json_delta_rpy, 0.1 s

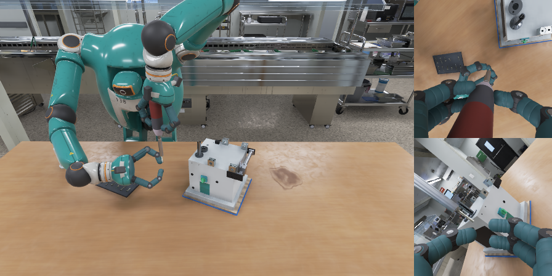R 509 187 154, -22 97 -5, 67 11 -73, 14, tips 0 -17 130, 12 15 131, -12 15 131. L 510 188 291, -9 -12 -99, 57 80 -15, 21, tips 0 20 129, 12 -17 130, -12 -20 130. Base. Camera 1057 323 607, -84 0 -54, 0 100 0

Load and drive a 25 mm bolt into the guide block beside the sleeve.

{"right": {"position": {"x": 0.4, "y": -6.2, "z": -2.3}, "rotation": {"roll": -1.1, "pitch": 1.0, "yaw": -0.2}, "grip": 0.16}, "left": {"position": {"x": -1.0, "y": 10.4, "z": 2.7}, "rotation": {"roll": 0.0, "pitch": 0.0, "yaw": -1.3}, "grip": 0.05}}
